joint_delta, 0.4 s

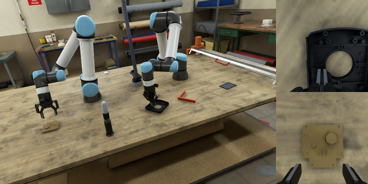R joints -92 -8 147 139 68 89, 275 -726 66, 38 -1 -93, -3 -100 0, 73. L joints 40 26 107 132 94 -16, 415 -32 34, 2 8 -100, 83 56 6, 2. Camera 1444 -449 684, -85 27 -45, 34 94 -9

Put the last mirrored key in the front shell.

L500500500500500500515
